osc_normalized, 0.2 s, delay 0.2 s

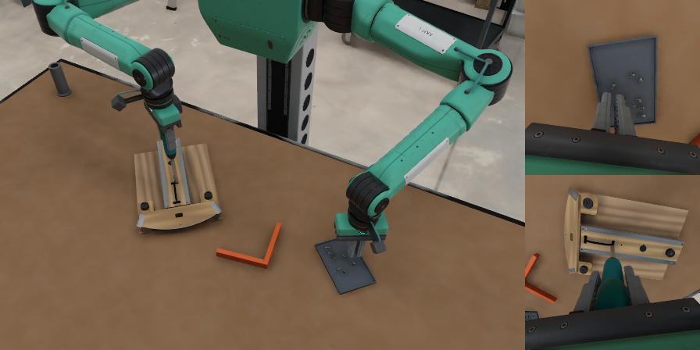R 544 -1 208, -1 0 -100, -50 -86 0, 34. L 521 501 43, 1 0 -100, 49 -87 0, 7. Base. Camera 1224 630 1034, -60 -33 -73, -47 88 0

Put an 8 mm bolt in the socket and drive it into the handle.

[-0.003, -0.007, -0.019, 0.000, 0.000, 0.000, 0.98, 0.000, 0.000, 0.000, 0.000, 0.000, 0.000, 0.85, 0.000, 0.000, 0.000]
